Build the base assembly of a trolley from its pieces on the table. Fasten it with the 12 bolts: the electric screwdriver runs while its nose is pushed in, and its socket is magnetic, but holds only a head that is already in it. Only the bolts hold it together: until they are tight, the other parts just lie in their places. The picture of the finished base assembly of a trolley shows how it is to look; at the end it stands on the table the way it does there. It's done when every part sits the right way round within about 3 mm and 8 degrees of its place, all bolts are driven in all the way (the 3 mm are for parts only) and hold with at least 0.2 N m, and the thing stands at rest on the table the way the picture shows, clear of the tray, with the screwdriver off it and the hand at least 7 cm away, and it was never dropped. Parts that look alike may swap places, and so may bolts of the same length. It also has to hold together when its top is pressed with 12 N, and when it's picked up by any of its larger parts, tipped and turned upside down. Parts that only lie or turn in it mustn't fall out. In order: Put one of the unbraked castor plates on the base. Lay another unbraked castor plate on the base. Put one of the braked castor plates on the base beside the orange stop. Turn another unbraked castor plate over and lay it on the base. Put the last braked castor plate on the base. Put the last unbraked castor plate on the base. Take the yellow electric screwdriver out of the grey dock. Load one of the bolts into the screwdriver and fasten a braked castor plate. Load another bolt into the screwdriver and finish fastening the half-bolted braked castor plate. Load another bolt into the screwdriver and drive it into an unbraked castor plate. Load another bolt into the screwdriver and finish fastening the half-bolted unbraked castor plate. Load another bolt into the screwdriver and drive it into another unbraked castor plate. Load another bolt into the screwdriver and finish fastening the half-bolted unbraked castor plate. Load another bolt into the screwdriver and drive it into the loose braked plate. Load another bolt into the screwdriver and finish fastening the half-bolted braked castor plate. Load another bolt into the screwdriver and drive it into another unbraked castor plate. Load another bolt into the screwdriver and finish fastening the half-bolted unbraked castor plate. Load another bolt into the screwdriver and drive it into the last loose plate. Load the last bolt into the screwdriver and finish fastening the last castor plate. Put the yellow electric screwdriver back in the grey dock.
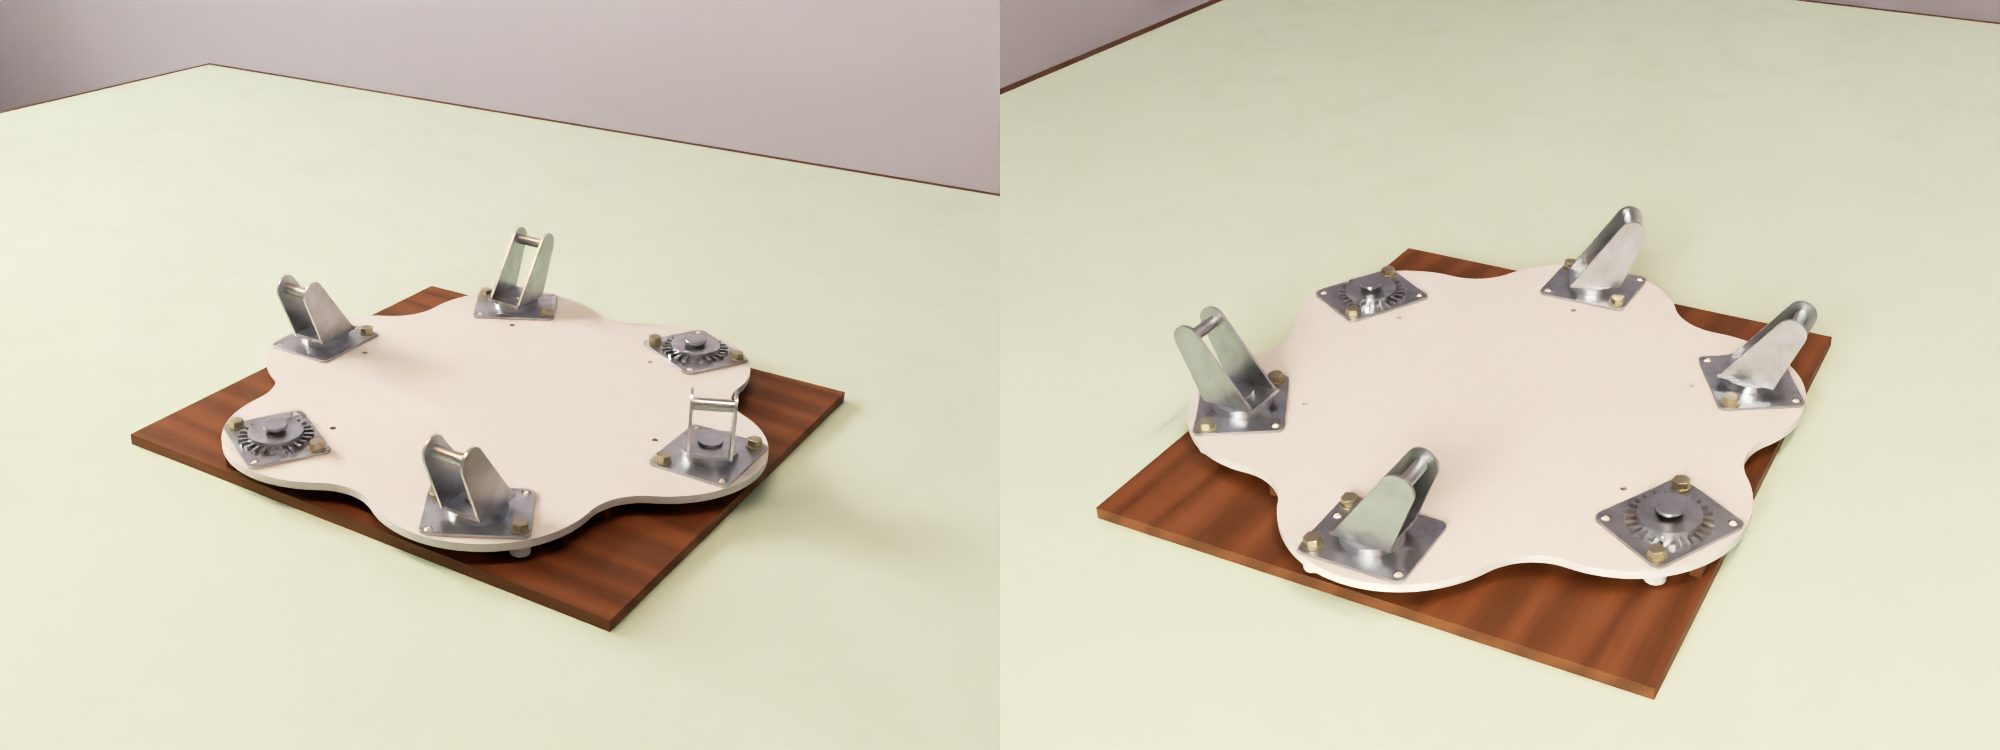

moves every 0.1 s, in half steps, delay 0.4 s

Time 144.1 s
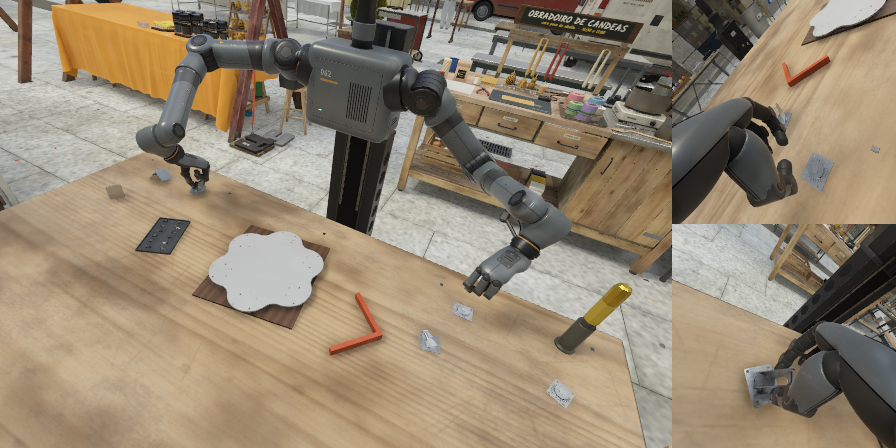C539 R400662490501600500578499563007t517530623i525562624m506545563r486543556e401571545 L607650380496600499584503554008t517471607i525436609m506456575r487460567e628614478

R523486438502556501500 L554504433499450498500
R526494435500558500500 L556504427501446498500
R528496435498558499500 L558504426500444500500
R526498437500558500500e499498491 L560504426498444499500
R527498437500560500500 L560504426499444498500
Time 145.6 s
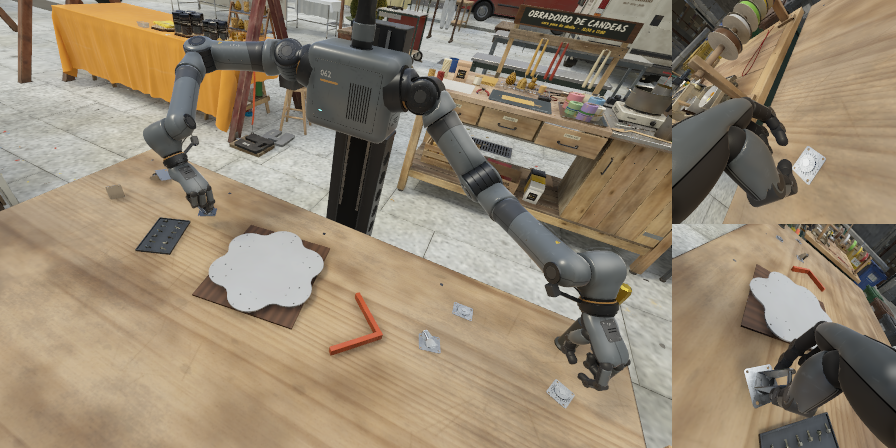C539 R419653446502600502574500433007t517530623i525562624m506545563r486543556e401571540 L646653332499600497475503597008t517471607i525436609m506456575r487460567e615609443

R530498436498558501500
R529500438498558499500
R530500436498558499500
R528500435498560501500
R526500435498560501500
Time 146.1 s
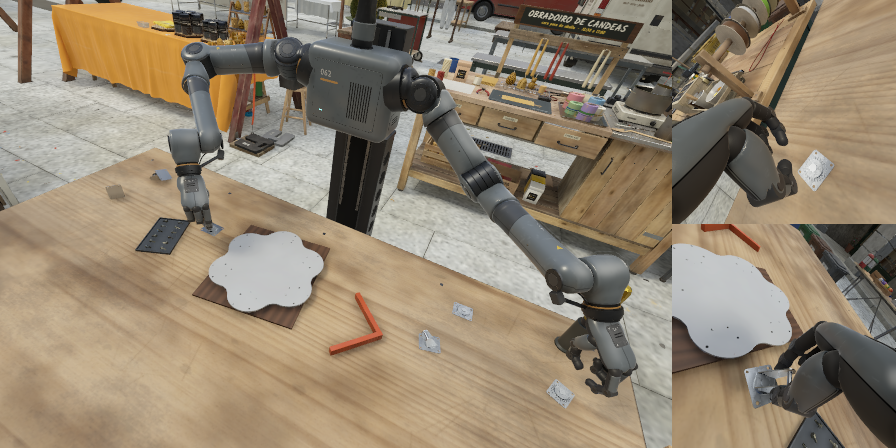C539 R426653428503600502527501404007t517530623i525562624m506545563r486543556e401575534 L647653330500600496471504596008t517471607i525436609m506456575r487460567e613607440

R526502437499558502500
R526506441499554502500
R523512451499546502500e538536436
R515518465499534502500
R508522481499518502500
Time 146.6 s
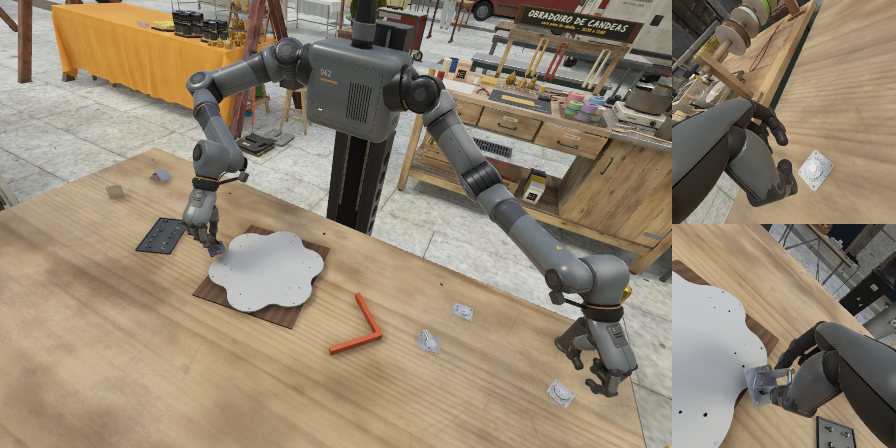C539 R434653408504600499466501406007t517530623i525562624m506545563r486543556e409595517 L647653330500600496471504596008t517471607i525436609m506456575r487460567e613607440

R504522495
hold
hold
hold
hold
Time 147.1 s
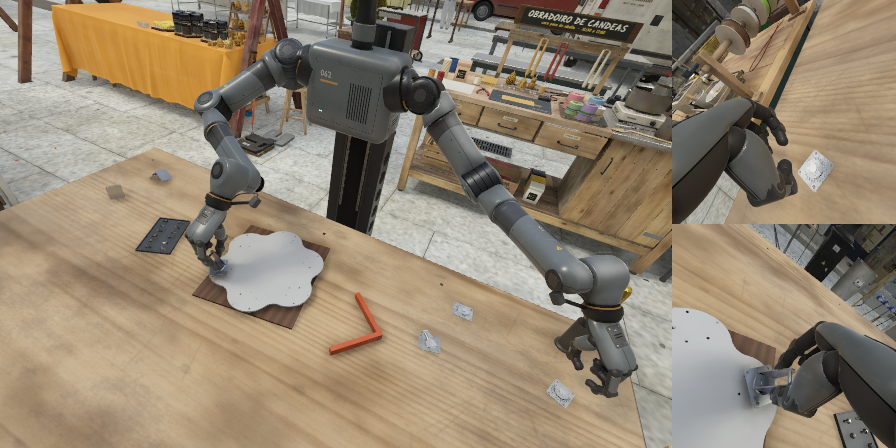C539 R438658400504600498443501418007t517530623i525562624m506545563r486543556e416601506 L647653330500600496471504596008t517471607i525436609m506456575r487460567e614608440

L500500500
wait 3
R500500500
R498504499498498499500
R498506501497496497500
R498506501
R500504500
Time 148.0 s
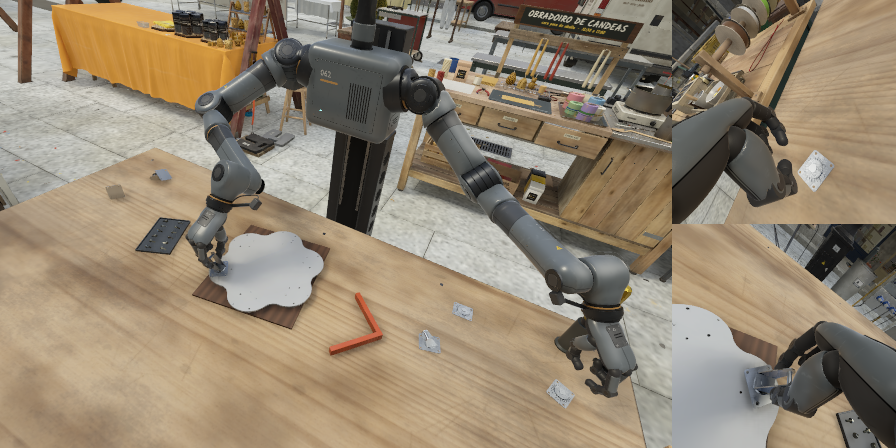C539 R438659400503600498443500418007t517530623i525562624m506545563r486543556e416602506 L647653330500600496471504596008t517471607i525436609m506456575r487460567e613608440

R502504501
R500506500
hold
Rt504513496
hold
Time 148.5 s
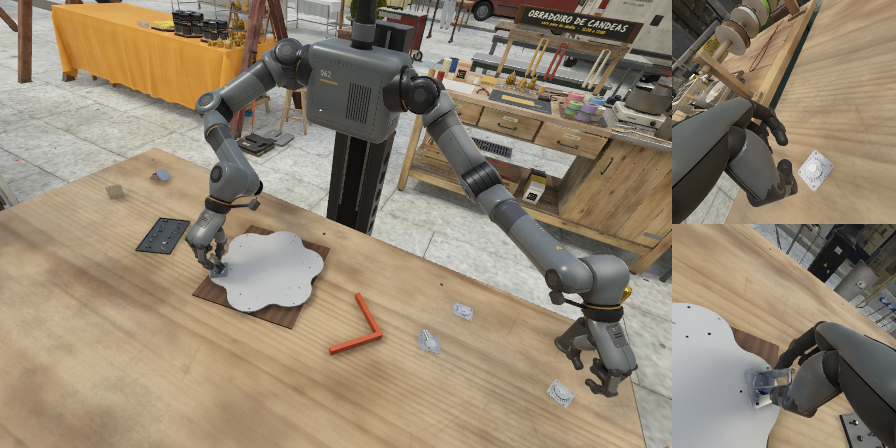C539 R438660400505600497444500417007t517530623i525562624m506545563r486543556e416603507 L647653330500600496471504596008t517471607i525436609m506456575r487460567e613608440

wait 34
Ri499487495
hold
hold
hold
hold
hold
hold
hold
hold
hold
hold
hold
hold
hold
hold
hold
hold
hold
hold
hold
hold
hold
hold
hold
hold
hold
hold
hold
hold
hold
Rt504512497i499489496
Rt502505499i500495499 L498508499500490500500
Rt500499500i500501500 L498520499500480500500
Ri500501500 L496540499500472500500
Rt500498500i500501500 L496556499500464500500
R500488500t500498500i500502500 L496556499500472500500
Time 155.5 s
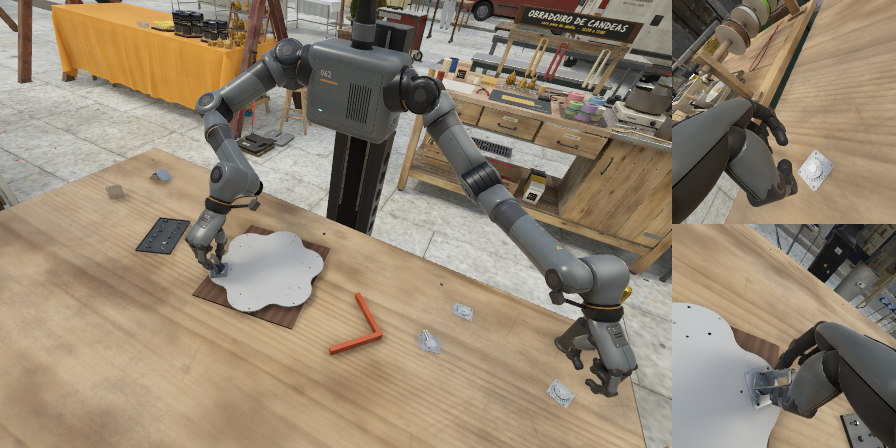C539 R438660400505600497444500417007t517530623i525562624m506545563r486543556e416603507 L647653330500600496471504596008t517471607i525436609m506456575r487460567e613608440

R499466502t500499500i500501500 L499548498500488500500
R494442505t500493500i500507500m500499503r500499503 L500538500
R486430512500502500500t500490500i501510500m500500506r500499505e477468508 L501528502
R462440530500508500500m500500506r500499505 L501514502
R437462550502514501500t500495501i500505501m500500506r500499506 L500504500
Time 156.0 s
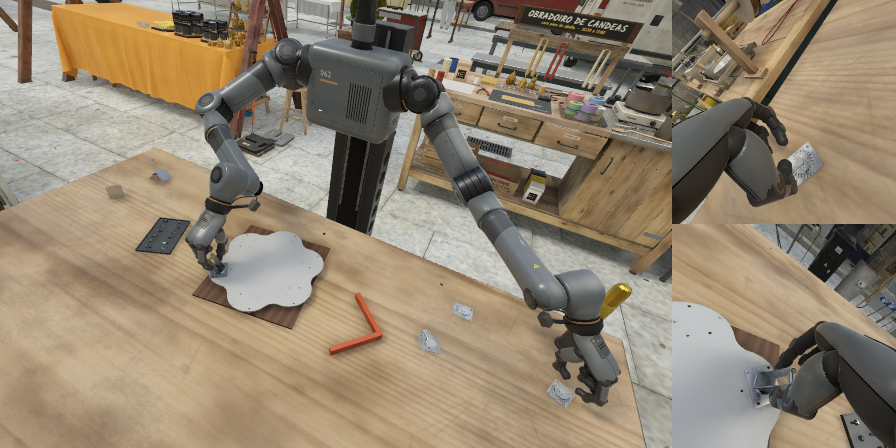C539 R438660400505600497444500417011t516527623i525564624m506545563r486543556e416603507 L647664330500600497448503585008t517471607i525436609m506456575r487460567e607611438

R423480562502516501500i500502501m500500505r500499505
R420492563502516501500m500500504r500499504e473474567
R418498563501516502500m500500503
R418500563501516502500r500500501
R420502563502516501500 L500500500500498500500
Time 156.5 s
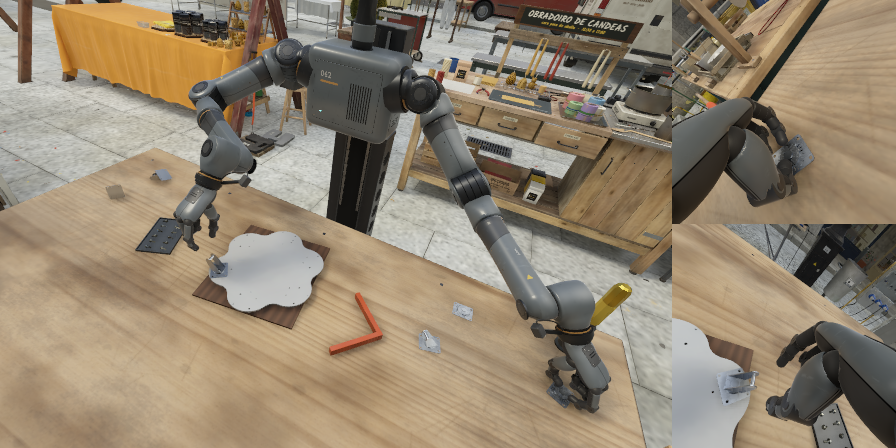C539 R429645406504600496439500420025t516517623i526575625m506544570r487541562e410596514 L647671330500600497447503585008t517471607i525436609m506456575r487460567e605611436

R420500563502516501500e488466561
R418500563502516501500
R418500565501516502500
R420502563501516502500
R418500563502516501500e499458546
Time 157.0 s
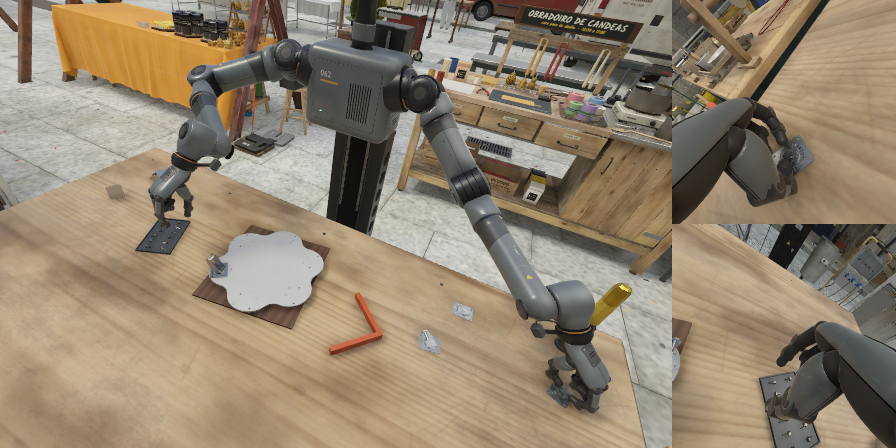C539 R407644424502600497428500431026t516516624i526576625m506544575r487540566e404589532 L647671330500600497446503584008t517471607i525436609m506456575r487460567e605611436

R418500563502516501500
R420500563501516502500
R420502563502518501500
R418500563500518500500
R418502563500516500500
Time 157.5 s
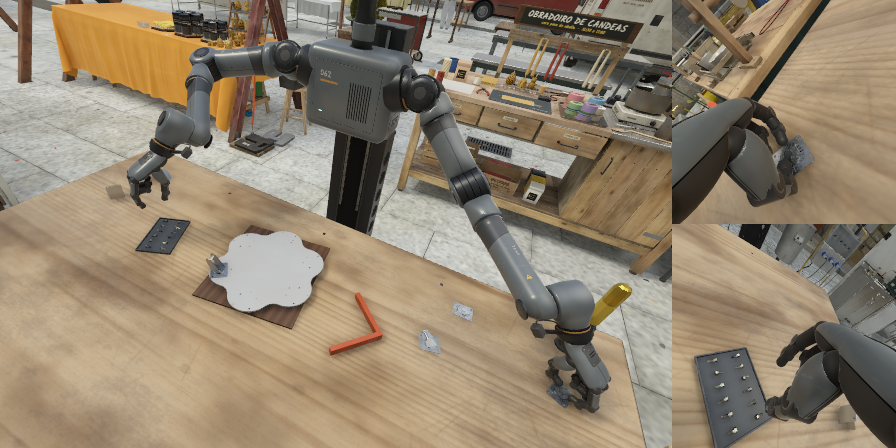C539 R382644443501600498417500444026t516516624i526576625m506544575r487540566e403576549 L647671330501600497446503584008t517471607i525436609m506456575r487460567e605610436

R421502562501516502500
R421504562501516502500
R421506562502516501500e501480509
R421514560502516501500 Le501504502
R424528556502514501500
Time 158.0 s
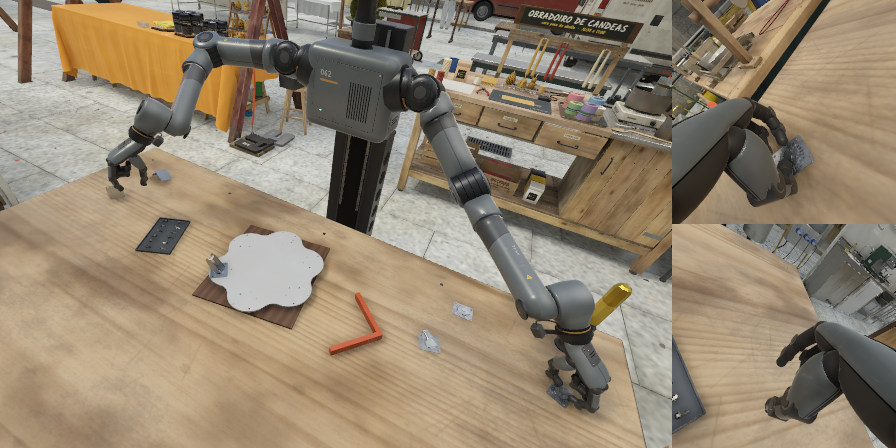C539 R362645459501600498410500456026t516516624i526576625m506544575r487540566e404570556 L647671330501600497446503584008t517471607i525436609m506456575r487460567e605610436

R443550543502512501500
R465566525501508502500
R484568512
R494556505
R502540501
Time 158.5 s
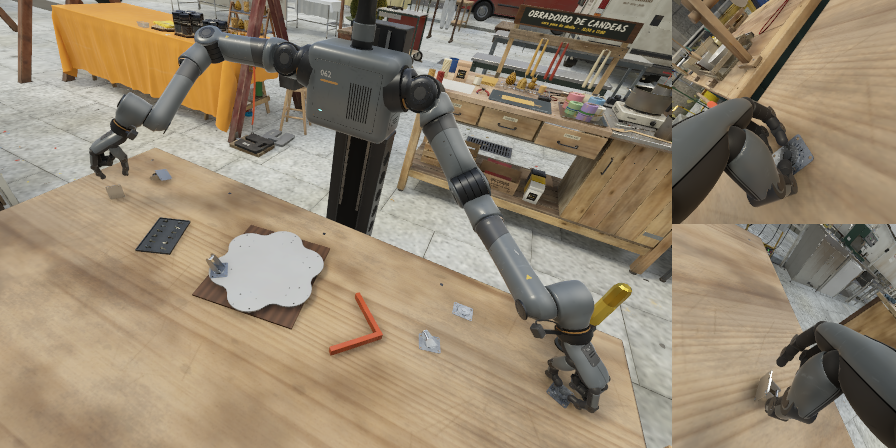C539 R340649476500600500405500470026t516516624i526576625m506544575r487540566e404568558 L647671330501600497446503584008t517471607i525436609m506456575r487460567e605611436

R502528501
R500514500
R502506501
hold
hold
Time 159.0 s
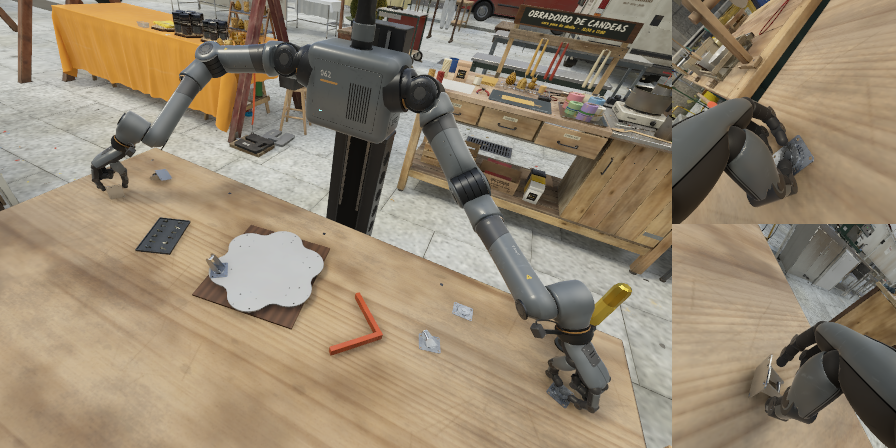C539 R335664479499600500404499473026t516516624i526576625m506544575r487540566e404579555 L647671330501600497446503584008t517471607i525436609m506456575r487460567e605611436

hold
hold
hold
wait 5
Rt501502500i500498500
R498500499498500499500t500506500i499494500
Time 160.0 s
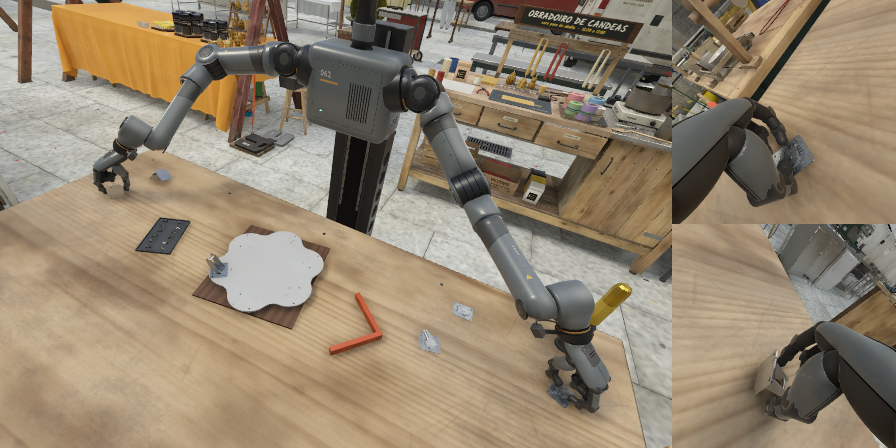C539 R335666479499600500404499473026t516517624i526576625m506544575r487540566e405580555 L647671330501600497446503584008t517471607i525436609m506456575r487460567e605611436

R498500499499498498500t500506500i499494500
R500500500499498498500t500506500i499493500
Rt500505500i499495500
Rt500505500
Rt501505499i500495499m500500499r500500499
Rt501505499i500494499m500500497r500500498
Rr500500497
Rt500503499i500496499m500500497r500500497
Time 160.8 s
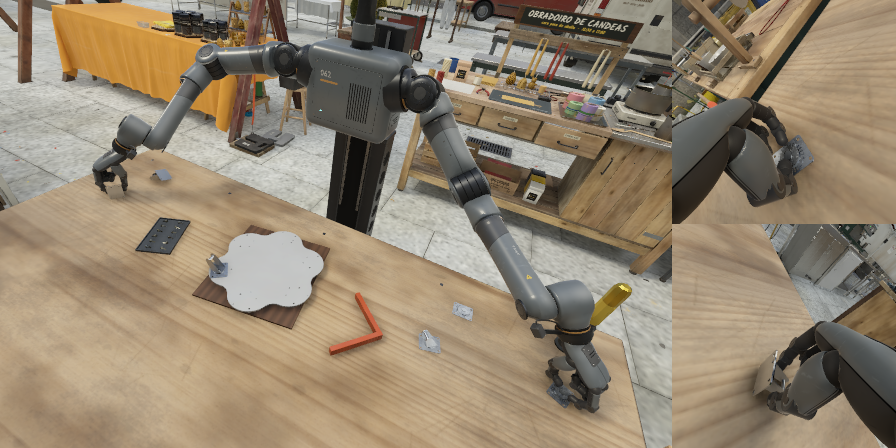C539 R335666479500600499404500472015t517524624i525567625m506544575r487540566e405580555 L647671330501600497446503584008t517471607i525436609m506456575r487460567e605611436

R500500500i500496499m500500497
R501498498t500504499r500501498
R501496498
R503494497m500500499
R504494495
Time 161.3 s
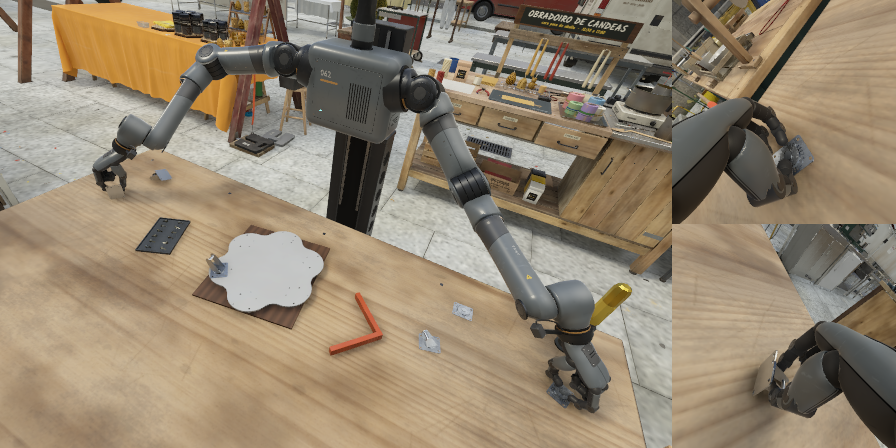C539 R335666479500600499404500473009t517528623i525563625m506544572r487541563e405580555 L647671330501600497446503584008t517471607i525436609m506456575r487460567e605611436

R504494493
R505494491
R505494491502500501500
R505496491
R507496492
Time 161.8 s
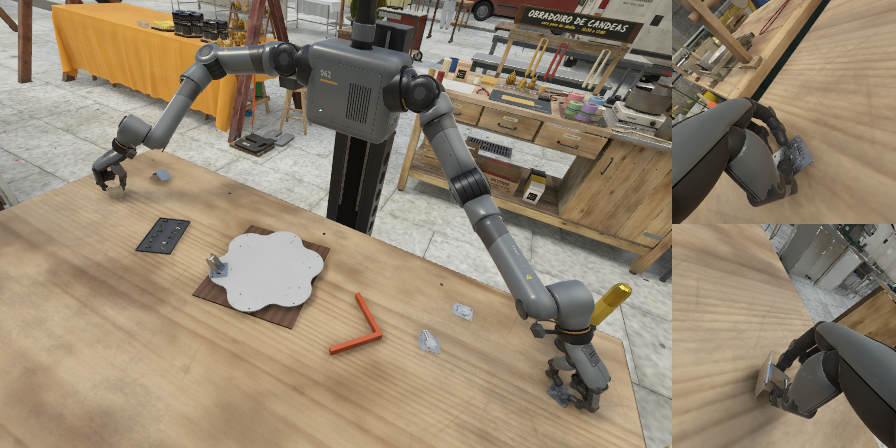C539 R335665478500600499404500473008t516528623i525563625m506544569r487542561e405579555 L647671330501600497446503584008t517471607i525436609m506456575r487460567e605611436

R507496492
R505498491
R505500489
R505500489
R507502490
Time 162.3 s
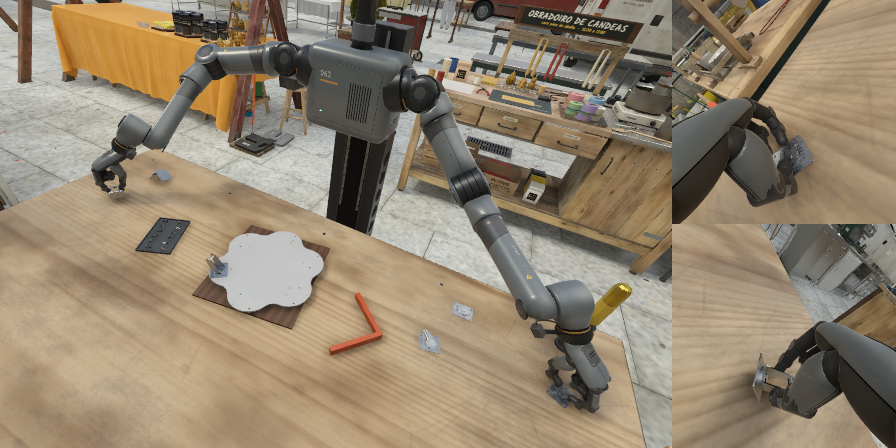C539 R337664476500600500404500473008t516528623i525563625m506544569r487542561e404580554 L647671330501600497446503584008t517471607i525436609m506456575r487460567e605611436

R507504490502500501500e498500493
R505504491
R502502492
R502504494t502503500
R502504494
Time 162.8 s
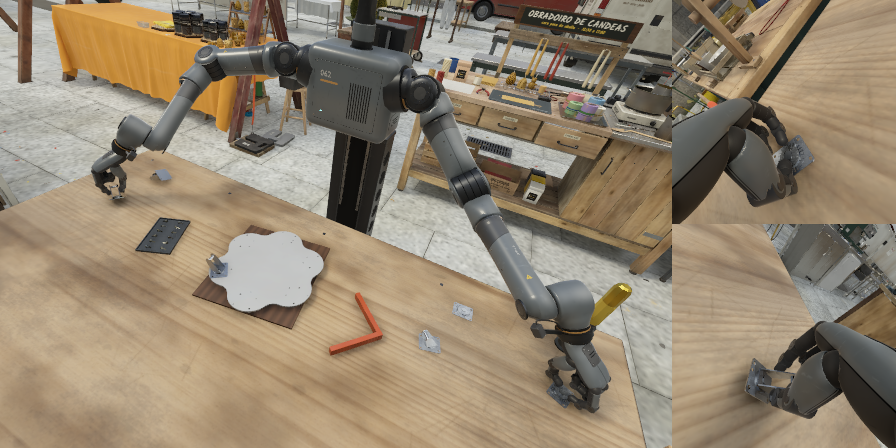C539 R338664473500600500404500473008t516528623i525563625m506544569r487542561e404581553 L647671330501600497446503584008t517471607i525436609m506456575r487460567e605611436

R504504495
hold
Rt500504499
hold
hold
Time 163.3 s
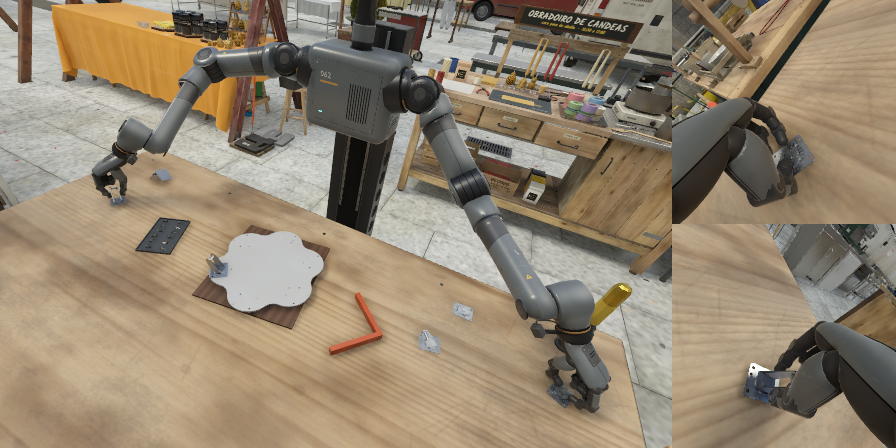C539 R339665471499600501404500473009t517528624i525562625m506544569r487542561e404582551 L647671330501600497446503584008t517471607i525436609m506456575r487460567e605611436

hold
hold
hold
hold
Rt501506499i500494499
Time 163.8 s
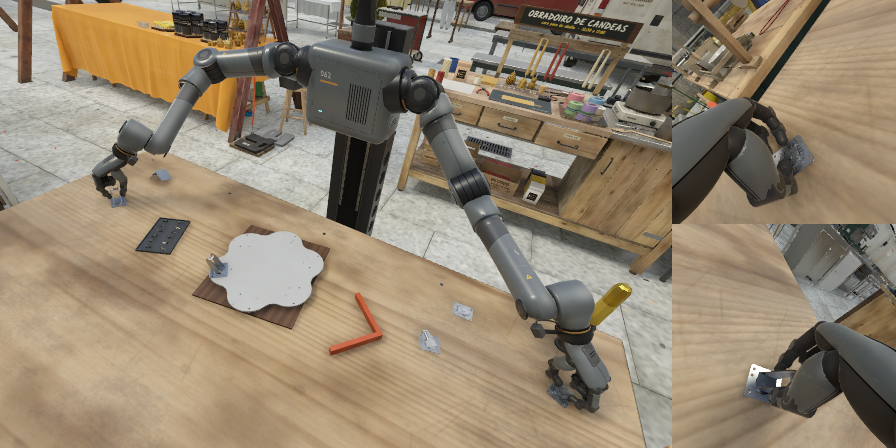C539 R340665471499600501404500473009t517528624i525562625m506544569r487542561e404582551 L647671330501600497446503584008t517471607i525436609m506456575r487460567e605611436

Rt501511497i499490496m500500499r500500499
R500498500t502516496i499485495m500500498r500500498
R500494500m500500497r500500497
R500490500t503516496i499485495m500500497
R500488500t503515496m500500497r500501498
R500488500m500501498r500501498
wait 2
Rm500500499
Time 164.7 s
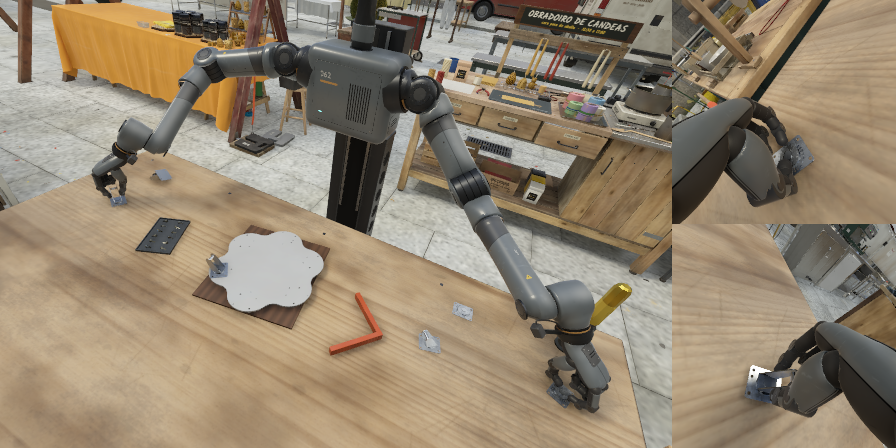C539 R340664471499600501404500473007t516530623i525562625m506544566r487542559e404581552 L647671330501600497446503584008t517471607i525436609m506456575r487460567e605611436

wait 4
Rt504515496
hold
hold
R502490501
R507472498
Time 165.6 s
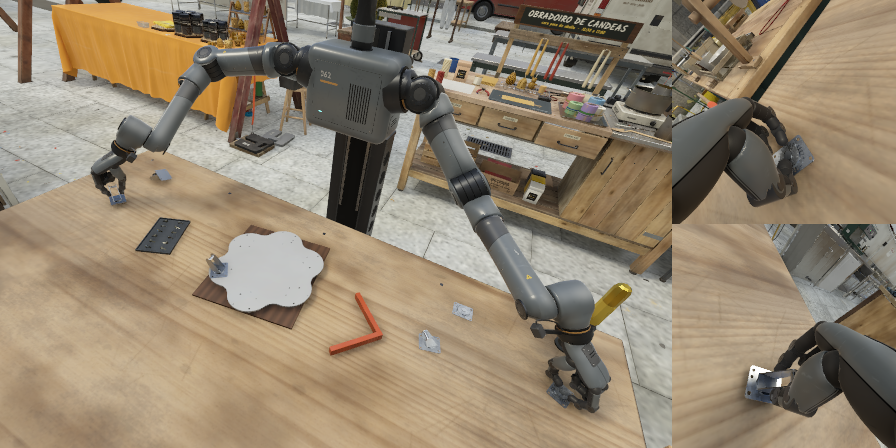C539 R339663471499600501404500473007t516530623i525562625m506545563r486543557e404580552 L647671330501600497446503584008t517471607i525436609m506456575r487460567e605611436

R525460495499498502500
R552458489499492502500
R577464482500488500500
R592476478501488498500
R597488475501486498500
